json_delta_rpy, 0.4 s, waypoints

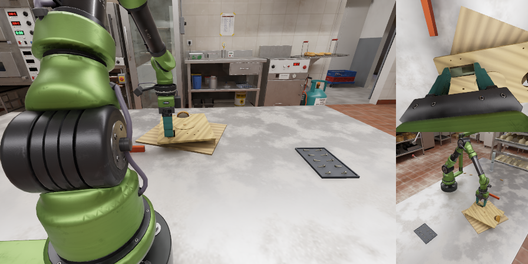R 410 -36 53, 0 1 -100, 99 11 0, 56. Camera -174 -122 314, 90 -2 -43, -3 -100 -1

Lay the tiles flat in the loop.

{"arm": {"position": {"x": 0.3, "y": 3.3, "z": -0.4}, "rotation": {"roll": 0.0, "pitch": 0.0, "yaw": 0.1}, "grip": 0.55}}
